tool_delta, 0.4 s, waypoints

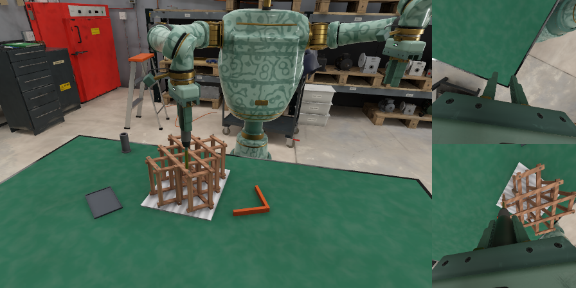R -83 284 656, 2 100 2, -47 0 89, 34. L 556 182 784, 0 100 0, 3 0 100, 26. Base. Camera 628, 1 47 88, 100 -2 0

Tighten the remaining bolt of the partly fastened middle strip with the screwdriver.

R501498500499500474490 L499501500 B500500500
